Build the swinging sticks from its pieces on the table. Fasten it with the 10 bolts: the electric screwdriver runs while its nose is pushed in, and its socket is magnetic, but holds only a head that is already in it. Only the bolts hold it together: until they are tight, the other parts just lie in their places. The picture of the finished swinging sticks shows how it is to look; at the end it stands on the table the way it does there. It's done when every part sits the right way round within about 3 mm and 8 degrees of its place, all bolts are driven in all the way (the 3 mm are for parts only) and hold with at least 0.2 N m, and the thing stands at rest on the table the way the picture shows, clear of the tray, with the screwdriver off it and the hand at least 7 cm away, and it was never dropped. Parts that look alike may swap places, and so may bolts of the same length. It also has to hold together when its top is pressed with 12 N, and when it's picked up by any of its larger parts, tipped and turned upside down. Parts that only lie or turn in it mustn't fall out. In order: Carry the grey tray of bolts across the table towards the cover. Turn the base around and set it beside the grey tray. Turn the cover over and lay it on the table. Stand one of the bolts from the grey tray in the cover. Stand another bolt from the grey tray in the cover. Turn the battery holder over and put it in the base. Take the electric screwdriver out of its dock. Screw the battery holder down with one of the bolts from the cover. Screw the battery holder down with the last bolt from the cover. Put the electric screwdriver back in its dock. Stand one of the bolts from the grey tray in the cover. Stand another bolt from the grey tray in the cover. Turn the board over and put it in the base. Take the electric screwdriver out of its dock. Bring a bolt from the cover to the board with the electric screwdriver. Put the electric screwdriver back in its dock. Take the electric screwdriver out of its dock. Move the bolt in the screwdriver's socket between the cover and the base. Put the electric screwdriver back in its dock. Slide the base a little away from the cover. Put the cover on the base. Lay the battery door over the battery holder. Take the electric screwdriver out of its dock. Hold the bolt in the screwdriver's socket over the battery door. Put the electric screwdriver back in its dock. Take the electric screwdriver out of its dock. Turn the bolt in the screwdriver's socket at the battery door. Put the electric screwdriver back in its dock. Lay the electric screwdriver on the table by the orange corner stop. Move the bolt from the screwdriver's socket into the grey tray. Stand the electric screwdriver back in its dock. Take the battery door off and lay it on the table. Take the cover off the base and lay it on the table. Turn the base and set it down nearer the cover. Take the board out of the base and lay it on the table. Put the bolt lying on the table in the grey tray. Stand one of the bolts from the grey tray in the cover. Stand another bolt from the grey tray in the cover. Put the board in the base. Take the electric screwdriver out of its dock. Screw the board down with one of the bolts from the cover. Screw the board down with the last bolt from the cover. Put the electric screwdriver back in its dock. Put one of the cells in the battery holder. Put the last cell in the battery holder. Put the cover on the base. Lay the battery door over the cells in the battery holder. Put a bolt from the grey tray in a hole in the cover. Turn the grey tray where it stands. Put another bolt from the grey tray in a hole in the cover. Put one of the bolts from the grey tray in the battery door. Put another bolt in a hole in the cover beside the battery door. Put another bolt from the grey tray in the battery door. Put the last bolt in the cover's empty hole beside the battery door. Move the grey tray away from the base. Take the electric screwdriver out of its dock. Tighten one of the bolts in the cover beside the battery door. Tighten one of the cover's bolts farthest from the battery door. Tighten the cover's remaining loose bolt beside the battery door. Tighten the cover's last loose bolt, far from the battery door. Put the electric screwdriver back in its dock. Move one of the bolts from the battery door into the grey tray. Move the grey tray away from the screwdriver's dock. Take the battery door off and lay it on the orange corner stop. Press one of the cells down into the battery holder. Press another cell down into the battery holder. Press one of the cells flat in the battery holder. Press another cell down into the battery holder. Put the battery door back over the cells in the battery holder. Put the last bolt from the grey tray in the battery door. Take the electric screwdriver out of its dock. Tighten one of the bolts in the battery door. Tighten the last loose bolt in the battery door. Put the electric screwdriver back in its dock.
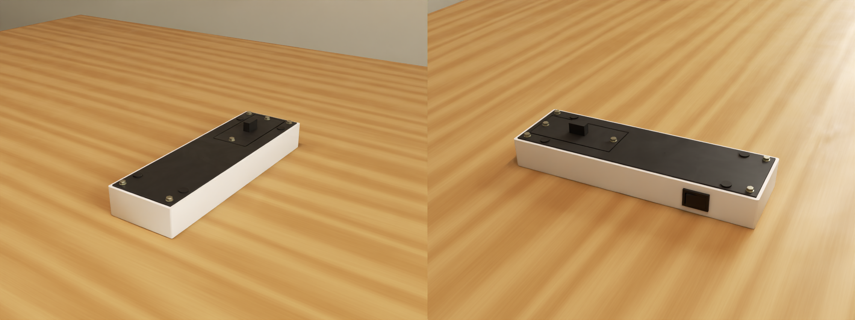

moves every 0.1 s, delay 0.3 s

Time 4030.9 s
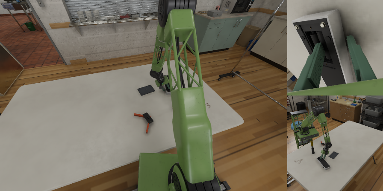C548 R556684437547588505412548494041e531521391 E502548

hold
R502500501
R503500500
R503500500
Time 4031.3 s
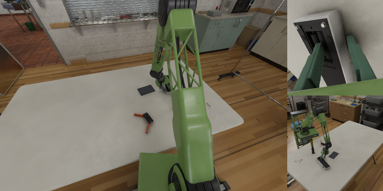C548 R556683437547588505412547494041e531521391 E502548

R502500500
R502500500
hold
hold
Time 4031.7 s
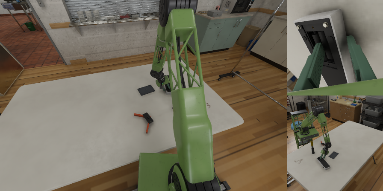C548 R557683437547588505412547494041e531521391 E502548

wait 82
R500501500
hold
R501501501
R502501501
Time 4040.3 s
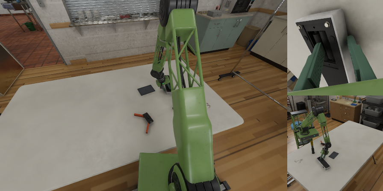C548 R557683437547588505412547494041e532520391 E502548

hold
R501502500
hold
R500502500
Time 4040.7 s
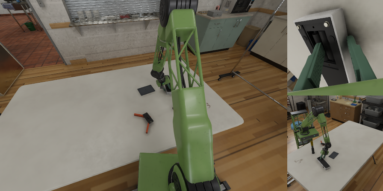C548 R558684437547588505412547494041e532521391 E502548

hold
hold
hold
hold
hold
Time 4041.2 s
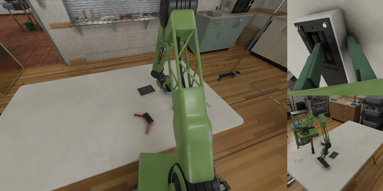C548 R558684438547588505412547494041e532521392 E502548

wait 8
R500501500
R500502500
hold
hold
hold
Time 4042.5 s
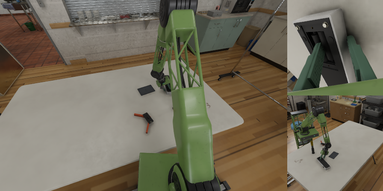C548 R558684438547588505412548494042e532521392 E502548

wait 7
R500501500500500500495
hold
R500501500500500501500
hold
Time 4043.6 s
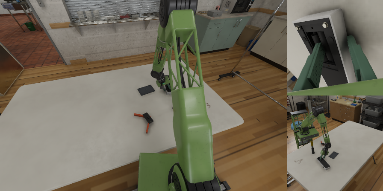C548 R558684438548588505412548494042e532521392 E502548

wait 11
R500502501
hold
R500501501
hold
hold
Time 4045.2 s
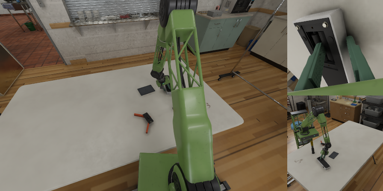C548 R557684438547588505412548494039e532521392 E502548

R499501500
hold
hold
hold
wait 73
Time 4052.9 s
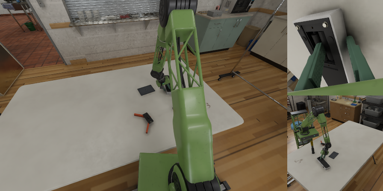C548 R557684438547588505412548494039e532521391 E502548

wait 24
R499500500
hold
hold
R499499500
hold
R499499500
hold
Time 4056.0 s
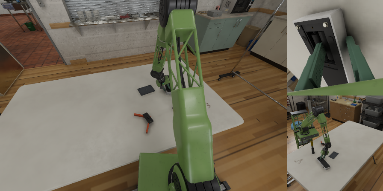C548 R557684437547588505412548494038e532521391 E502548

hold
hold
hold
hold
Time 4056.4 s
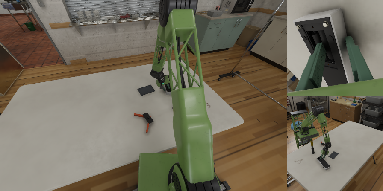C548 R557684437547588505412547494037e532521391 E502548

hold
hold
hold
hold
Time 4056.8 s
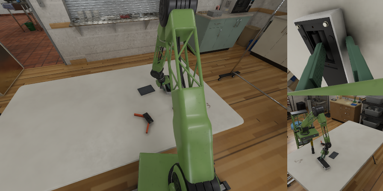C548 R557684437547588505412547494037e532521391 E502548

hold
hold
hold
hold
hold
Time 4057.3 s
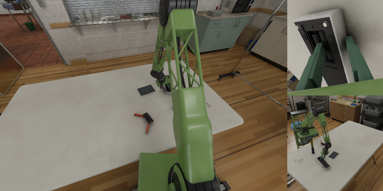C548 R557684437547588505412547494037e532521391 E502548

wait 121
R500500500500500500504
hold
R500499500
hold
hold
hold
hold
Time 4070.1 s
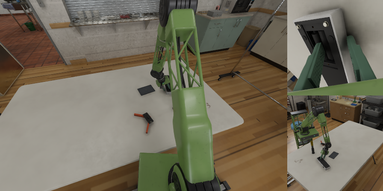C548 R557683437547588505412547494041e532521391 E502548

R501501500
R501502500
R501502500
R501501500
R501501500
hold
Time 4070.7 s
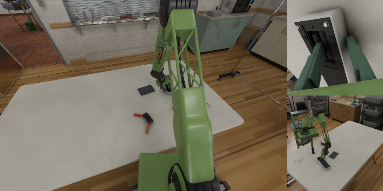C548 R557684437547588505412547494041e532521391 E502548

R501501500
R501502500
hold
hold
hold
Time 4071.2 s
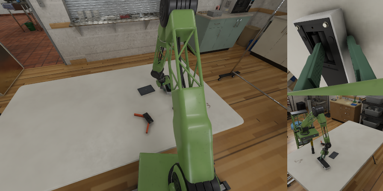C548 R558684438547588505412547494041e532521391 E502548

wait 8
R500500500500500500496
hold
hold
R500500500500500500506
hold
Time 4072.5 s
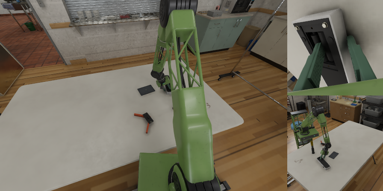C548 R558684438547588505412547494041e532521392 E502548

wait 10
R499499500
hold
hold
hold
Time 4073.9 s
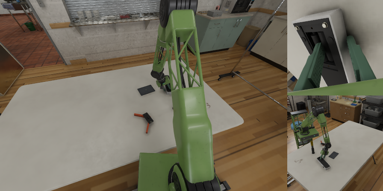C548 R558684437547588505412547494040e532521392 E502548

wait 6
R499499500
hold
hold
hold
hold
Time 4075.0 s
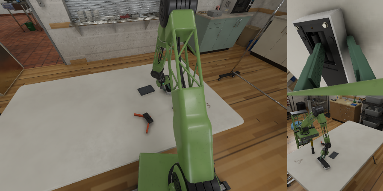C548 R557684437547588505412547494040e532521391 E502548

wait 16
R499499500
hold
hold
hold
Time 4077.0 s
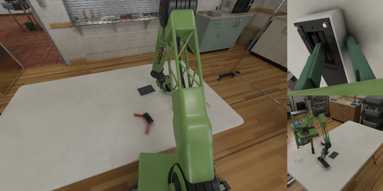C548 R557684437547588505412547494040e532521391 E502548

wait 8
R499499499
hold
hold
hold
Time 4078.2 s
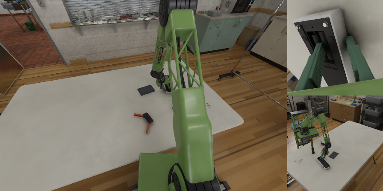C548 R557684437547588505412547494038e531521391 E502548

hold
hold
hold
hold
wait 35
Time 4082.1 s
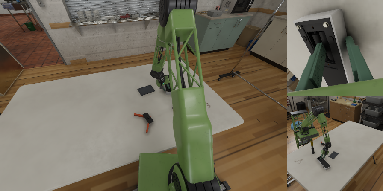C548 R557684437547588505412547494037e531521391 E502548

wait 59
R500499500
R499498501
R499497501
R498497500
R498497499
hold
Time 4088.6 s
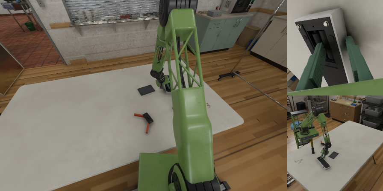C548 R556683437547588505412547494037e531520391 E502548

R500499500
hold
hold
hold
hold
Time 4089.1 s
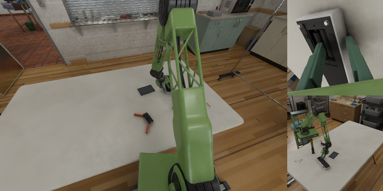C548 R556682437547588505412547494037e531520390 E502548

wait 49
R500500500500500500506
R498492500
R494481501501501500500
R495479500503507502500
R499487499506514504500
R503494498509520505500
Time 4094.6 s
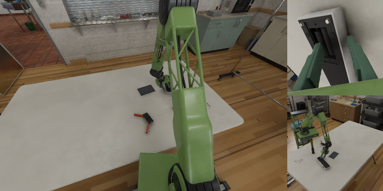C548 R555679437547588505412547494043e531519389 E502548

R503498497511523505505
R504501497511525506500
R505501496510526506500
R506501496510526506500
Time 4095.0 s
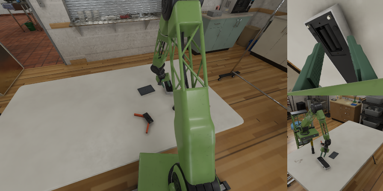C548 R555674437543590504411541521043e533513384 E502548

R505502497509526506503
R505502498509526506500
R505502498508527506500
R505501497507527506500
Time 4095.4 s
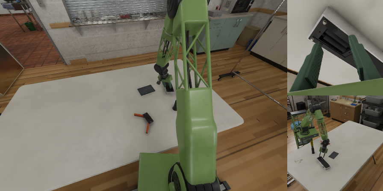C548 R557675435536593503425527560051e538512383 E502548

R505501498507527505504
R505501498506527505500
R506501498505527505500
R506501498505527505500
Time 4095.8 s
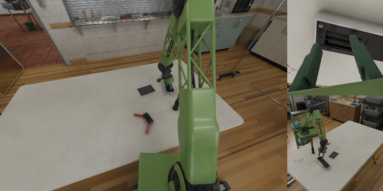C548 R559675434528596501454512588055e543511382 E502548

R504501498505527505505
R505502497504527505500
R505502497503527505500
R505501498503526504500
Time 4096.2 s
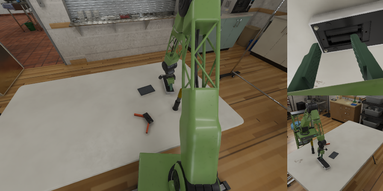C548 R561676433521598499495502600059e548510382 E502548

R505501498502525504500
R503501499501520503500
R502501499501513502500
R501500499501507502500
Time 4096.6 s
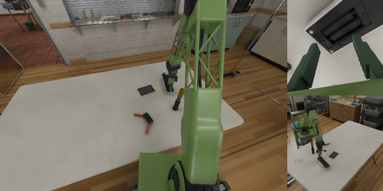C548 R563676432513599497535498594060e553510382 E502548

R501500500500503501500
hold
R500500500500500500500
hold
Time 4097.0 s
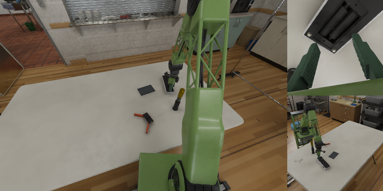C548 R564677432509600496552499585060e556510382 E502548

hold
hold
hold
hold
hold
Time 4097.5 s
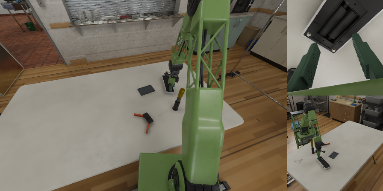C548 R564677432509600496552499585060e556510382 E502548

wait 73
R504493499500501500500
R511483498500501501495
R519473496501502501500
R526467496501503501496
R529464495501503501500
R530463493501503502496
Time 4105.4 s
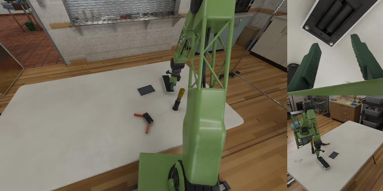C548 R568672431508600496553499585055e558508379 E502548

R530461491501503502500
R531459491501503501496
R529459492501503501500
R528458493501503501495
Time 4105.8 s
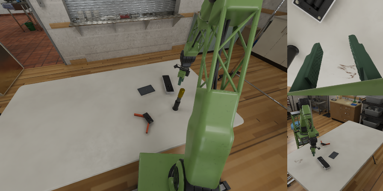C548 R580655429505600498557499582048e566498367 E502548

R527461494501503501500
R526465494500502502500
R521472495500502502500
R515480496
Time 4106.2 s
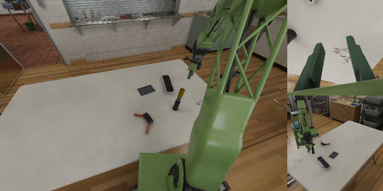C548 R593637425503600500561498579039e572488352 E502548

R508488497500501500500
R505495499
R502498500
hold
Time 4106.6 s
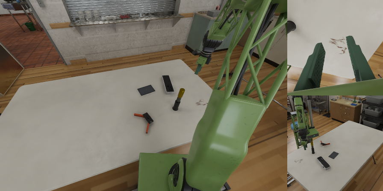C548 R601625423501600500563499578040e575483343 E502548

hold
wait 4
B499502499
B497507498
B495515496
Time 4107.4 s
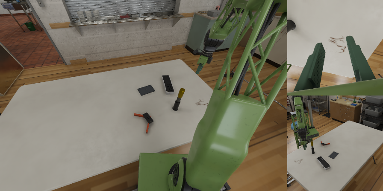C548 R602624423501600500563499578040e576483342 E502548

B493522493
B490528491
B488534490
B486540488
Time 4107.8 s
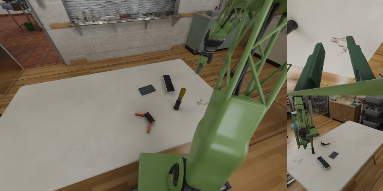C548 R602625423501600500563499577040e577483342 E502548

B483545486
R500499499 B481549484
B479553483
B476556482
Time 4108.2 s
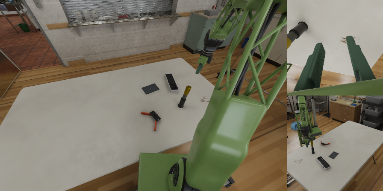C548 R602625423501600500563499578040e578483343 E502548

B474559481
B473561481
B471562480
B469563480
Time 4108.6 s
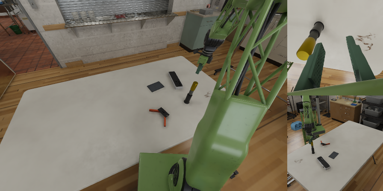C548 R602624423501600500563499578040e578483343 E502548

B468563480
B468562480
B468559480
B468557481
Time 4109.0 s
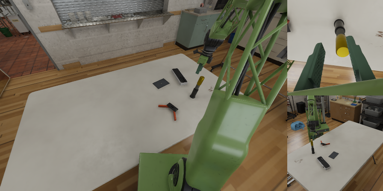C548 R602624423501600500563499578040e578483343 E502548

B468554481
B469551482
B471547484
B472542486
